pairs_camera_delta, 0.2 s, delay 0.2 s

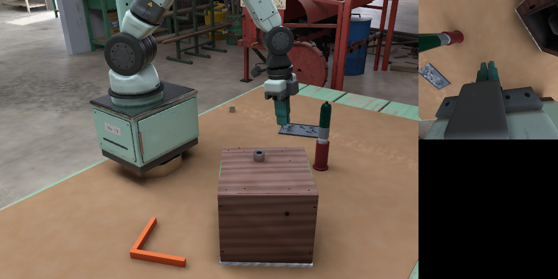R 209 -55 1090, 14 92 37, -62 37 -69, 6. Camera 634, -4 -89 -45

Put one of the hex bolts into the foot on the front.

position x=-27 y=+12 z=-92 rotation rx=+7.0 ry=-14.7 rz=+5.6 grip=-6
